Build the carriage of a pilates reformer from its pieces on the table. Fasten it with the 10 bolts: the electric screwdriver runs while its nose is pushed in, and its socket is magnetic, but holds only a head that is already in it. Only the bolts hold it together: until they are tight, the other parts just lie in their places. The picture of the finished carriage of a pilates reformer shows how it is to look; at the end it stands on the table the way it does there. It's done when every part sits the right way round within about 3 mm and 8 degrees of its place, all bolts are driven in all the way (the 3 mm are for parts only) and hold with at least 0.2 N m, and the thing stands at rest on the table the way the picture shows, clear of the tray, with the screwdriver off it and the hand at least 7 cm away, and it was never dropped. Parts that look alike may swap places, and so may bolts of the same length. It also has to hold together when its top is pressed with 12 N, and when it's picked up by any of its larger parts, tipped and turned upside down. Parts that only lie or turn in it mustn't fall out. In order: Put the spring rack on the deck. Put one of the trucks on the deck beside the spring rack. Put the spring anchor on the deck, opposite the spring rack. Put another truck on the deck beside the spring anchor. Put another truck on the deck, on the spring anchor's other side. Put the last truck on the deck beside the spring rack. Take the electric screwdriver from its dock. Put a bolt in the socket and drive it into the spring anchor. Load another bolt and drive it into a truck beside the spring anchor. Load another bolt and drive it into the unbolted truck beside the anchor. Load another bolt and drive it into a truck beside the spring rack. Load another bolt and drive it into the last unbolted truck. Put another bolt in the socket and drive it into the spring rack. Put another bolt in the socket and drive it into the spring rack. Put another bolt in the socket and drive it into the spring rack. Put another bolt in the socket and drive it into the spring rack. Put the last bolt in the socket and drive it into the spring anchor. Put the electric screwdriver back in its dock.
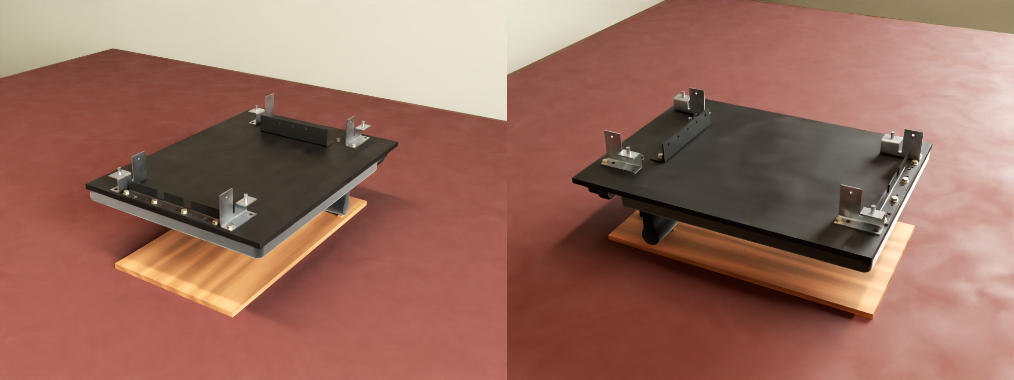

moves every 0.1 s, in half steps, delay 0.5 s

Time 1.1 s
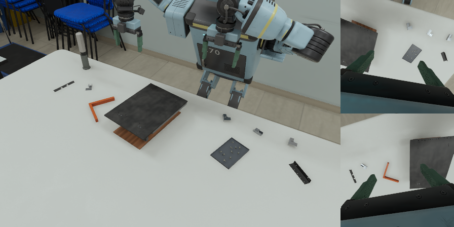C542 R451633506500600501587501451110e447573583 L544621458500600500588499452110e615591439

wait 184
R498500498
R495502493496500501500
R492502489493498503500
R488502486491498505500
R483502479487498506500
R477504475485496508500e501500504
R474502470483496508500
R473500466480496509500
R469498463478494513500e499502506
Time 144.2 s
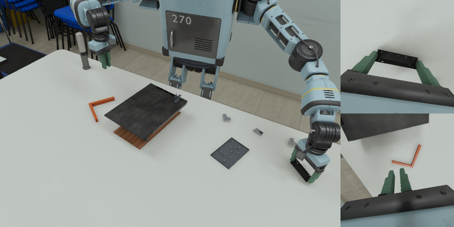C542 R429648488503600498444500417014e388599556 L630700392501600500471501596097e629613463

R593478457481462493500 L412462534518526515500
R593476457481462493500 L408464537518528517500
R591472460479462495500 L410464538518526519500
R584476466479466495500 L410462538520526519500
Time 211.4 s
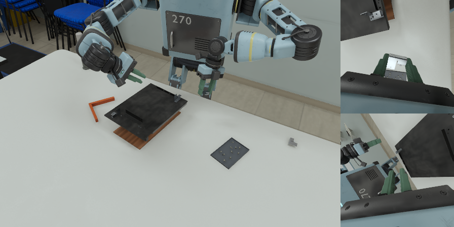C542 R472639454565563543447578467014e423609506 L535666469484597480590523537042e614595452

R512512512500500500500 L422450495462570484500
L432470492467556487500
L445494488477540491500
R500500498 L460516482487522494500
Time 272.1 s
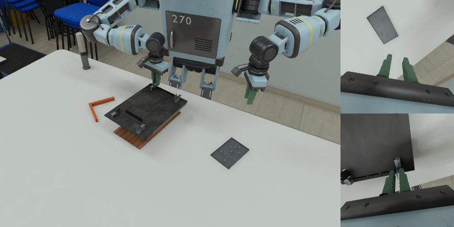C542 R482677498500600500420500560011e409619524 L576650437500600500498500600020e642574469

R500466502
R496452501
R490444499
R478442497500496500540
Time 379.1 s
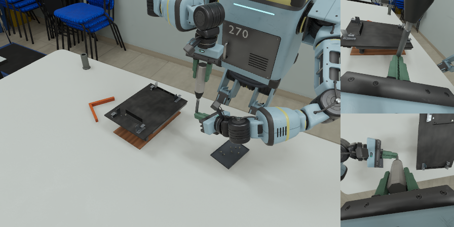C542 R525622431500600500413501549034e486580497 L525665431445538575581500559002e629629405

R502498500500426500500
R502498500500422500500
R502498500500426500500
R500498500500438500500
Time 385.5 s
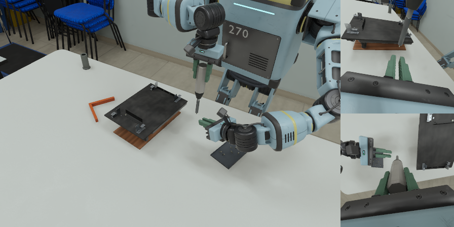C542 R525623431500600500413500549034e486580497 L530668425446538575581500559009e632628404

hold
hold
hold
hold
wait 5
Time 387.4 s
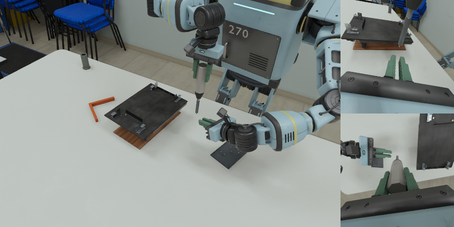C542 R525623431500600499413500549034e486580497 L530668425446538575581500559009e632628404

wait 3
R492498503 L506506499492500497500
R477498507 L515514496481502491500
R454498512 L527524492464504483500
R435498517 L540534488449506476500
R420496521 L551538485441508471500
R412494522 L553540483440508469500
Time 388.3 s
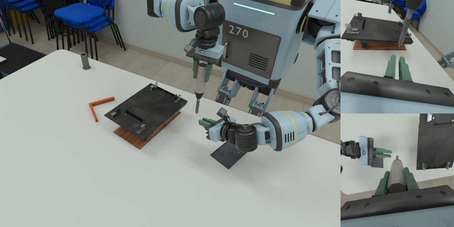C542 R525623431500600500413500549034e486580497 L530668425446538575581500559009e632628404

R412494520 L559542480436510467500
R417498518 L566544477433514462500
R414498520 L566542475433514458500
R408498521 L562540475437514459500
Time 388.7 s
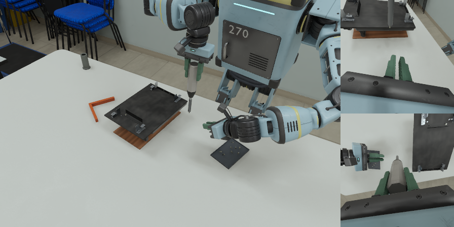C542 R516623434500600500413501549034e481581502 L536673423453562563583505556009e636620400

R404496523 L553538479450512467500
R404496525 L545536484465508477500e469496504
R404496525e486492530 L540540490480504485500
R406496521 L533542493491502493500
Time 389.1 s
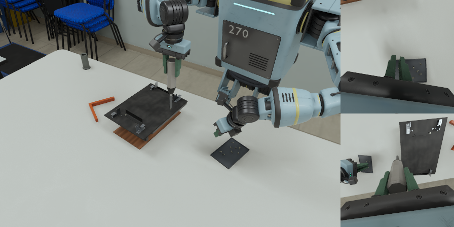C542 R497623438501600499413501549034e475581511 L549682419477593527589509545009e635608396

R406494521 L525534495
R404498523 L516524498
R412502520 L508512499
R427512514
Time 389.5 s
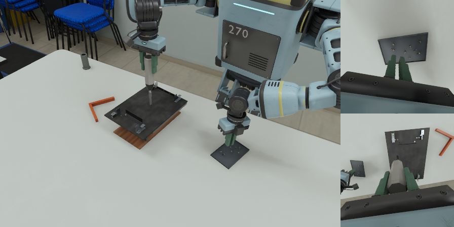C542 R476623443501600499413501549034e470581519 L561690414501600491593502536009e626604396

R450522509
R471528504
R488534502
R498540500
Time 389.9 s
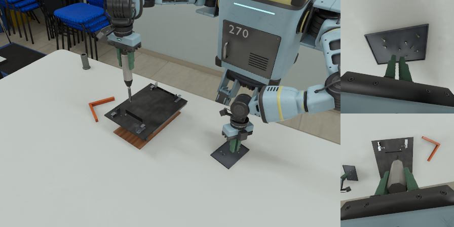C542 R454622448501600500413501549034e468580523 L566697413504599487594500535009e627607396

R500538500
R500532500
R502522500
R504514501
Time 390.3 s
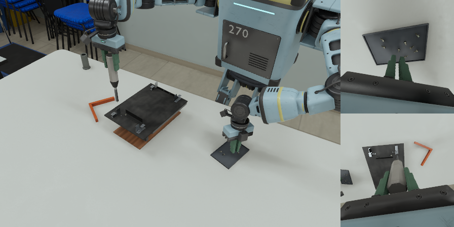C542 R442627451500600499413501549034e468582523 L567698413505599487594500535009e628607396

R502504500
hold
R500498500
hold
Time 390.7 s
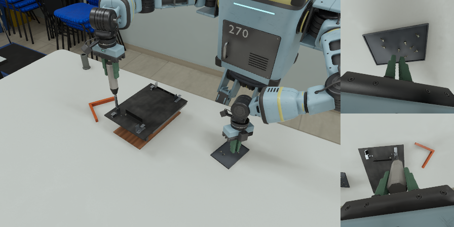C542 R442636451500600499413501549034e468586523 L566698413504599487594500535009e628607396

hold
hold
hold
hold
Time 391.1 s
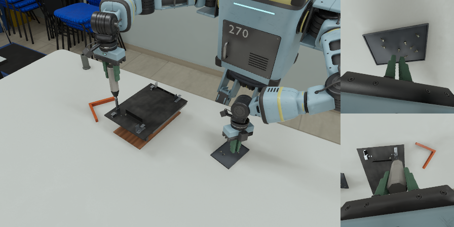C542 R442638451500600499413500549034e468587524 L566698413504599487594500535009e628607396

hold
hold
hold
hold
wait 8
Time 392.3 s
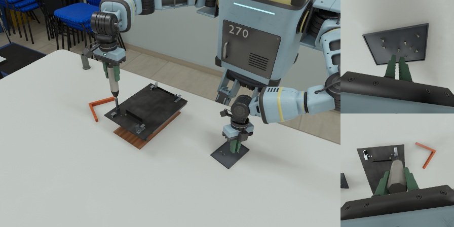C542 R442638451500600499413501549034e468587523 L566698413504599487594500535009e628607396

hold
hold
hold
hold
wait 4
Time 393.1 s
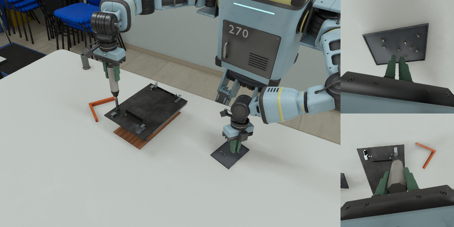C542 R442638451500600499413501549034e468587523 L566698413504599487594500535009e628607396

hold
hold
hold
hold
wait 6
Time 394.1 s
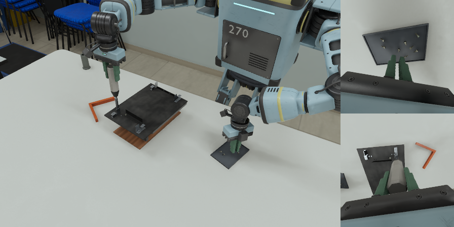C542 R442638451500600499413501549034e468587523 L566698413504599487594500535009e628607396

hold
hold
hold
hold
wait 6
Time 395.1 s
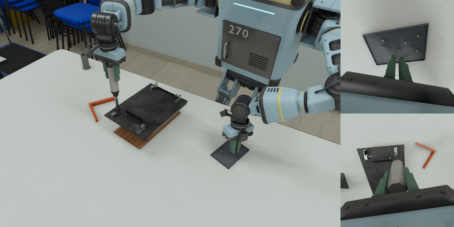C542 R442638451500600499413501549034e468587523 L566698413504599487594500535009e628607396

hold
hold
hold
hold
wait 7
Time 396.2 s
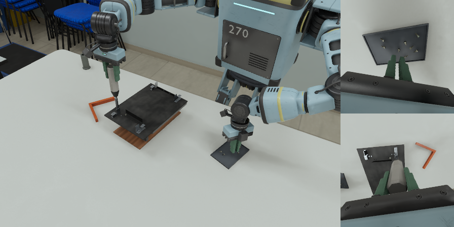C542 R442638451500600499413501549034e468587523 L566698413504599487594500535009e628607396

hold
hold
hold
hold
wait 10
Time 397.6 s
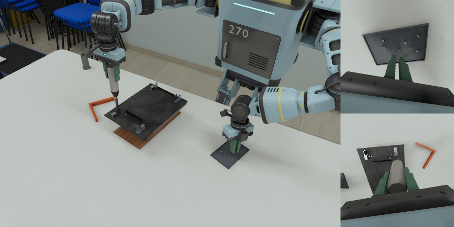C542 R442638451500600499413501549034e468587523 L566698413504599487594500535009e628607396

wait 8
R502500498 L500502500500498500500
R502504498 L500506502500496500500
R503506496 L500512502500492500500
R503504496 L500516502500490500500
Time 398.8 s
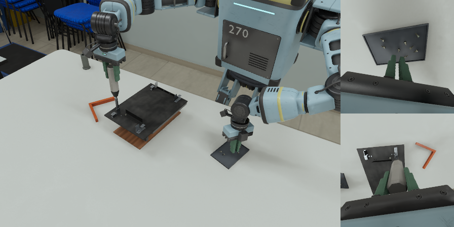C542 R442638451500600499413501549034e468587523 L566698413504599487594500535009e628607396

L500516502500490500500
L500516502
L500514502500496500500
L500512500
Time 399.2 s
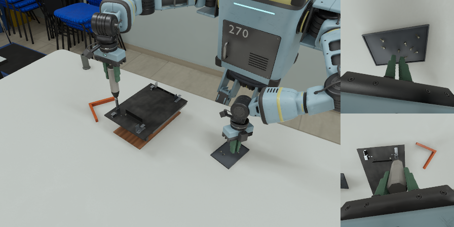C542 R442639450500600499413501549034e468588523 L566699413505599487593500537009e627608397

L500508500
L502506502
hold
L502502502500500500491
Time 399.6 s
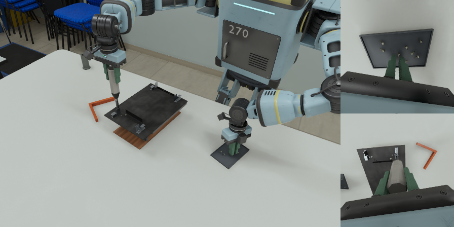C542 R443640450500600499413500549034e468588523 L566703414506599488591500542009e626610398

hold
R500498500
hold
hold
hold
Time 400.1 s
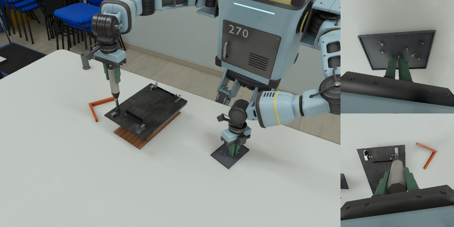C542 R443639450500600499413501549034e468588523 L566704413506599488590500543009e626611398

hold
hold
hold
hold
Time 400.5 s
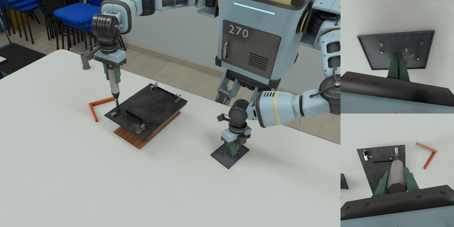C542 R443640450500600499413501549034e468588523 L566704414506599488590500543002e626611398

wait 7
L500500500
R500500502 L500496500
R502500502 L500486498
R502498500 L498472498
L498462500
R500498500 L500458500
R500500502 L500466500500500498500
R498500502 L500478502
L500490502
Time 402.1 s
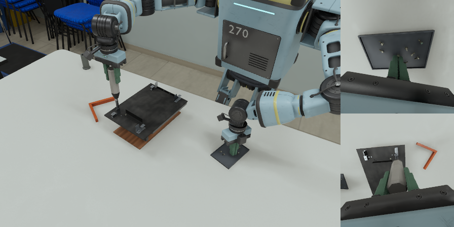C542 R443640450500600499413501549034e468588523 L566703414506599488590500543002e626611398

R500498498
R502498500
hold
R502500502
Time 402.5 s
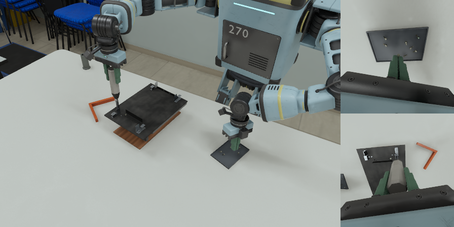C542 R443640450500600499413501549034e468588523 L566695413506599488590500543002e628606396

hold
R500500500
hold
hold
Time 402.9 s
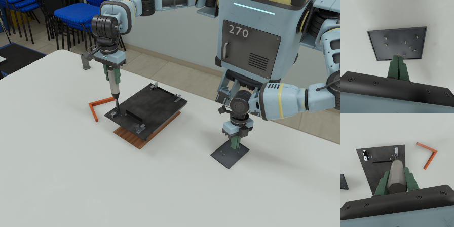C542 R442640450500600500413501549034e468589523 L566693414507599488590499543002e628606396

hold
hold
hold
hold
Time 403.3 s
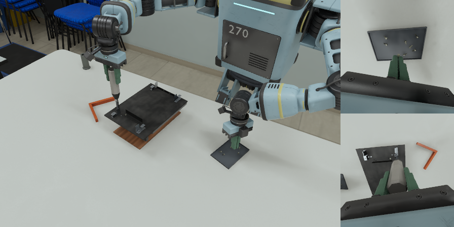C542 R443641450500600499413501549034e468589523 L566693414506599488590500543002e628606396

hold
L493498503505500505500
R500498500 L485492506513498510500
R500500500 L470484512527496520500
R500502500 L451476519544494531500
R502504498 L436466525557492538500
R502506498 L425458528564490544500
R500510500 L421452527570490544500
R500512500 L419448527572490545500
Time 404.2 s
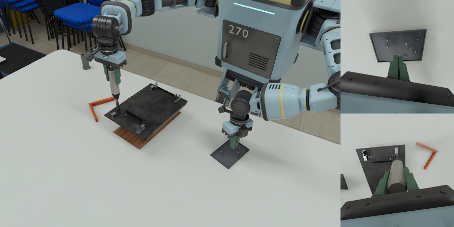C542 R442641450500600499413501549034e468589523 L564693414503600492590501544002e629606396

R500512500 L420446525569490542500
R500512500 L426446524563492537500
L436452525550496529500
L447464529536498519500
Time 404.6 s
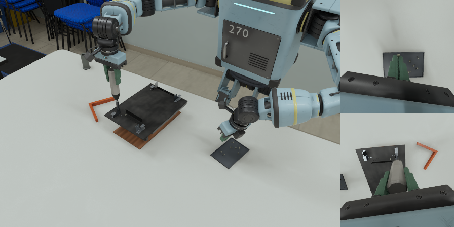C542 R443641450500600500413500549034e468589523 L551686420477592531586505550002e637610396

L462476527521498511500
L479486521
L490494513
hold
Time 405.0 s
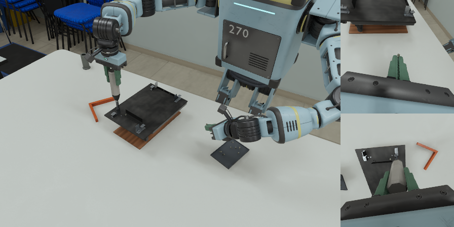C542 R443642450500600500413500549034e468590523 L535675425450555567581502558002e635624402

hold
hold
hold
L500498500
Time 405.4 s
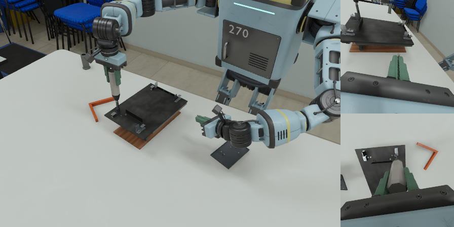C542 R443642450500600500413500549034e468590523 L526669431445538575580500559002e630630405

hold
hold
hold
hold
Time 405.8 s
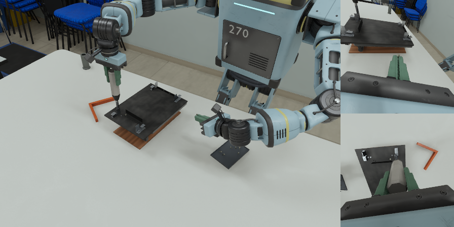C542 R443642450500600500413500549034e468590523 L526669431445538574580500559002e630630405

hold
hold
hold
hold
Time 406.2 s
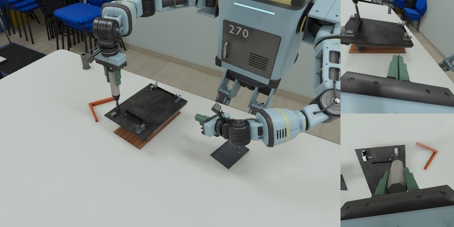C542 R443642450500600500413500549034e468590523 L526669431445538574580500559002e630629405

hold
hold
hold
hold
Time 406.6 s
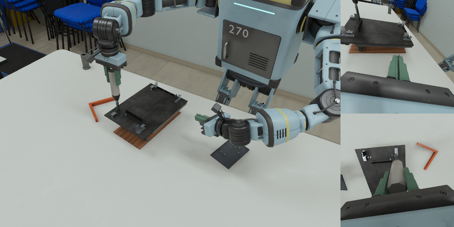C542 R443643450500600500413500549034e468590523 L526669431445538574580500559002e630629405

hold
hold
hold
hold
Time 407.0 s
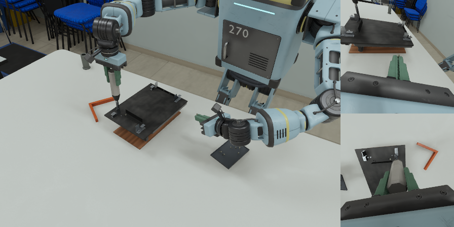C542 R443643450500600500413500549034e468590523 L526669431445538574580500559002e630629405

hold
hold
hold
hold
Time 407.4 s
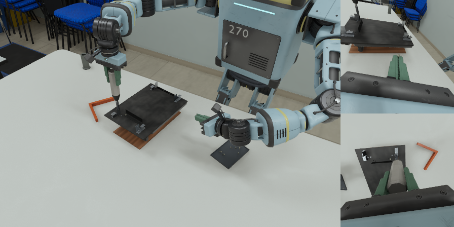C542 R443643450500600500413500549034e468590523 L526669431445538574580500559002e630629405

hold
hold
hold
hold
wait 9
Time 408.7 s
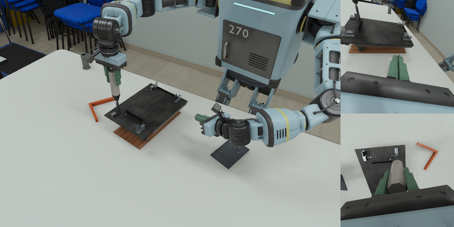C542 R443643450500600500413500549034e468590523 L526669431445538574580500559002e630629405

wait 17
R500506502
R500502502500498500500
R500500502
R500500502500496498500
R500498502500494498500
R502498502502494500500
R502496502502496500500
